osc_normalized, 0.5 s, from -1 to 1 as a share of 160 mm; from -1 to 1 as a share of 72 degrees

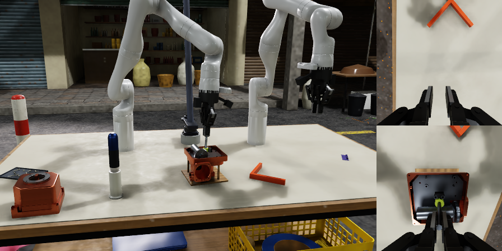R 424 -10 184, 10 -7 -99, 99 12 9, 7. L 490 390 272, 0 0 -100, -99 -14 0, 20. Camera 1592 -265 513, -96 15 -25, 16 99 0

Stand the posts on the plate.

[0.027, -0.022, -0.021, 0.039, 0.050, -0.003, 1.00, 0.000, 0.000, 0.000, 0.000, 0.000, 0.000, 0.52]
